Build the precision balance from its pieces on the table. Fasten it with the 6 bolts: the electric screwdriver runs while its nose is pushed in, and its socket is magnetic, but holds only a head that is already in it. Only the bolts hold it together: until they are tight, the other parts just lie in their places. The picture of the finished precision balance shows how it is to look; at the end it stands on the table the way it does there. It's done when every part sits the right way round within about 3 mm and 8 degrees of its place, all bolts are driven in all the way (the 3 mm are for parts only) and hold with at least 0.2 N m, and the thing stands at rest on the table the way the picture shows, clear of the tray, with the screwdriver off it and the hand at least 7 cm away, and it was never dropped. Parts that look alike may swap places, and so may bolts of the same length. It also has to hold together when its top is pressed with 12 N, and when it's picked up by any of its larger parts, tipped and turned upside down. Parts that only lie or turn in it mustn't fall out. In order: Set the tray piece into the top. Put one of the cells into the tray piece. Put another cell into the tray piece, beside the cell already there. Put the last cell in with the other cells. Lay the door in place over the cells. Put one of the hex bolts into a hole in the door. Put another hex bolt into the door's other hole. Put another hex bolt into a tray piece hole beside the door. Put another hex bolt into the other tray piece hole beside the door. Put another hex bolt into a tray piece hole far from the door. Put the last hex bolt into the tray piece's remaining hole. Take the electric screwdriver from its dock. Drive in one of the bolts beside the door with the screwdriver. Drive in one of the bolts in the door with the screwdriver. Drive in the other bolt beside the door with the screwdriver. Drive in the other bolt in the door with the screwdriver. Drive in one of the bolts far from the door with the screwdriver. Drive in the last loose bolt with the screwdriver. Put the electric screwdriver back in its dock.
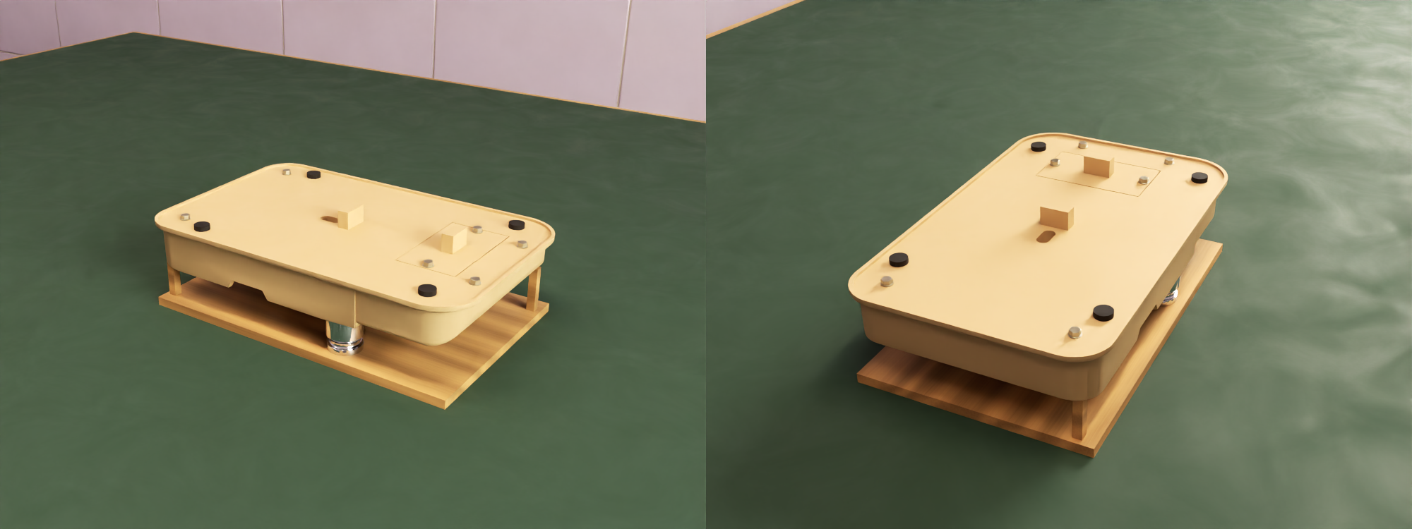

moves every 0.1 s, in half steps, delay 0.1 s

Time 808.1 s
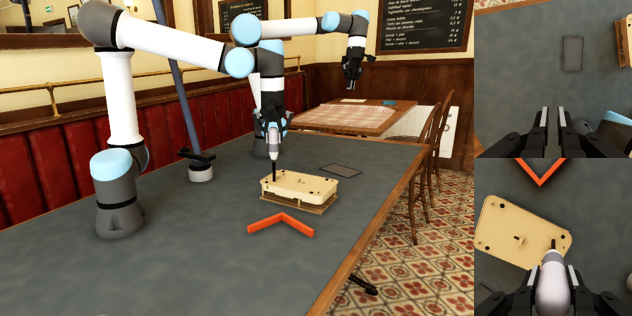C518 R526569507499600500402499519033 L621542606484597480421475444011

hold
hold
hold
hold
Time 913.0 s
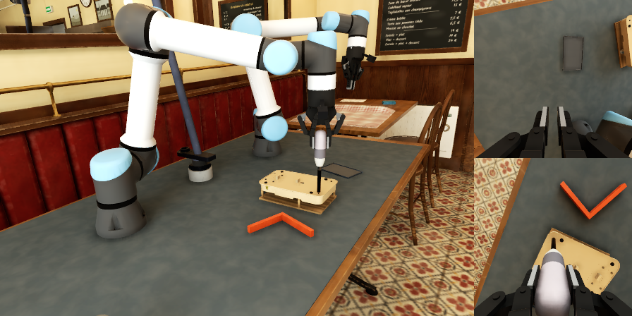C518 R557567478500600501402500519033 L621542606484597480421475444011

R500506500
R500510500
R500512500
R498510501
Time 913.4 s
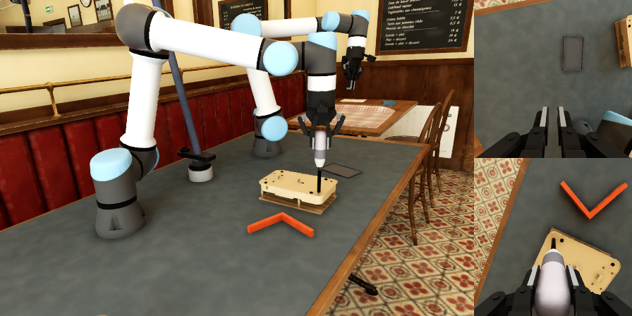C518 R557567478500600501402500519033 L621542606484597480421475444011

hold
R501510502
hold
hold
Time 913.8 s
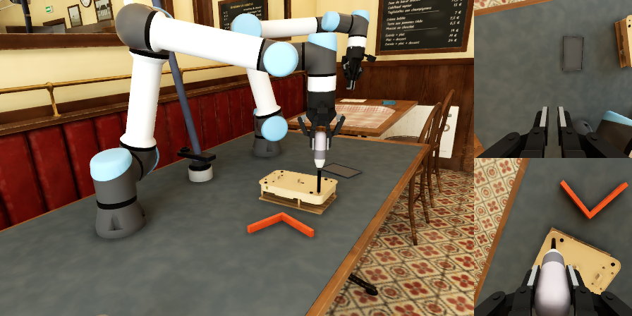C518 R557568478500600502402500519033 L621542606484597480421475444011

R499508498
R499510498
hold
R500510500
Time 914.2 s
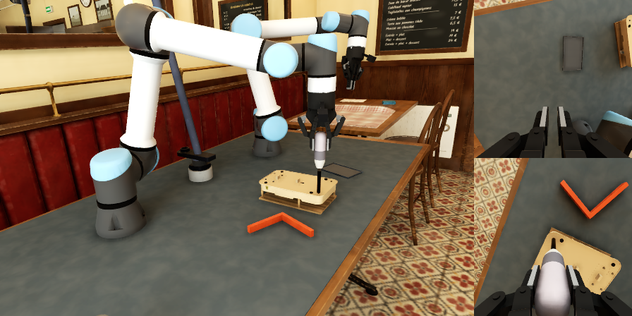C518 R557568478500600502402500519033 L621542606484597480421475444011

hold
R500510500
hold
R500510500
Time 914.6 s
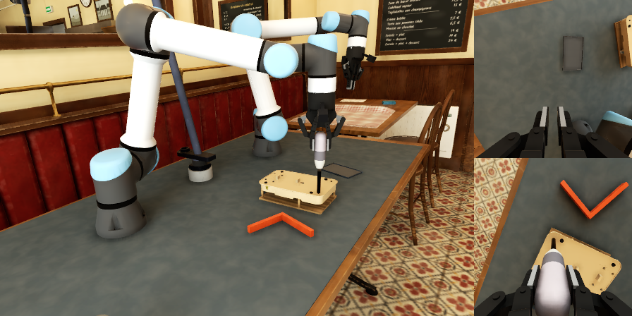C518 R557569478500600502402500519033 L621542606484597480421475444011

R500512500
hold
hold
hold
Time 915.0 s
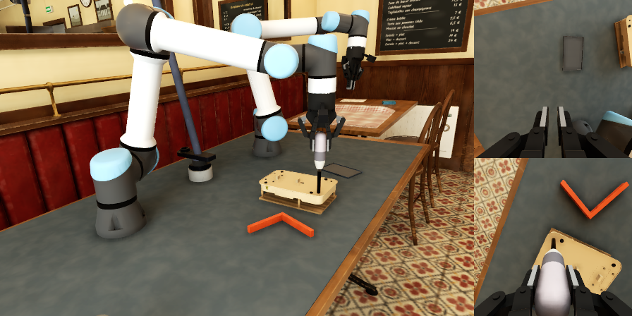C518 R557569478500600501402499519033 L621542606484597480421475444011

hold
R499510498
R499512498
hold
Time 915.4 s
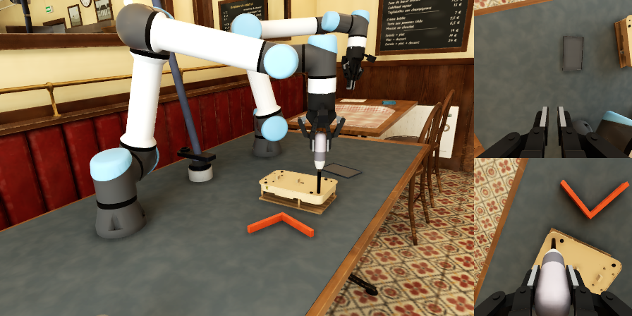C518 R557569478500600502402500519033 L621542606484597480421475444011

hold
hold
hold
R500512500
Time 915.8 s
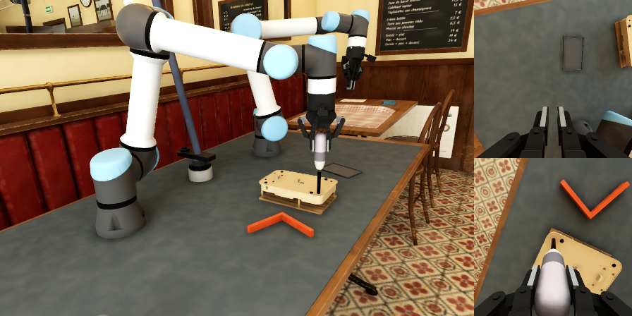C518 R557569478500600502402500519033 L621542606484597480421475444011

hold
hold
hold
hold
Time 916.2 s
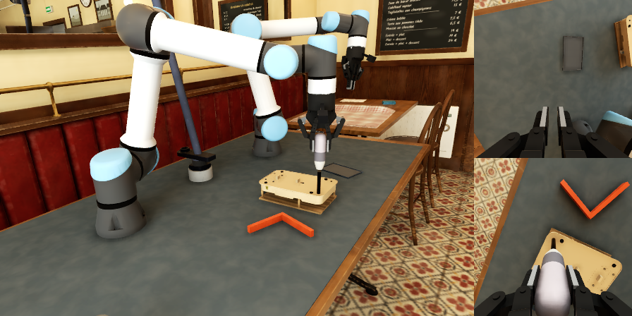C518 R557569478500600502402500519033 L621542606484597480421475444011

hold
hold
hold
hold
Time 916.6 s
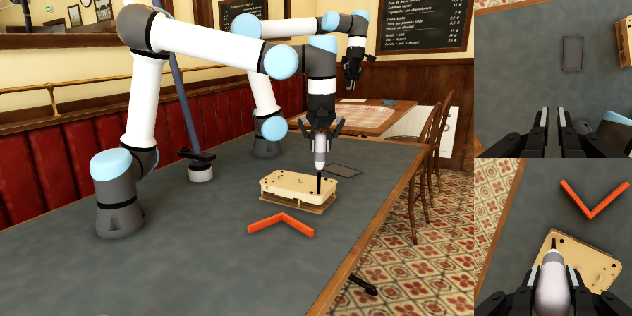C518 R557569478500600502402500519033 L621542606484597480421475444011

hold
hold
hold
hold
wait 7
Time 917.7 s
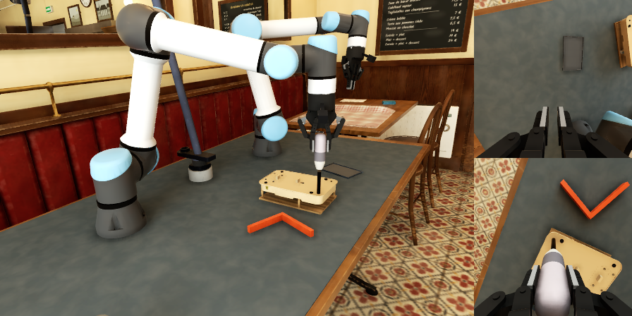C518 R557569478500600502402500519033 L621542606484597480421475444011

hold
hold
hold
hold
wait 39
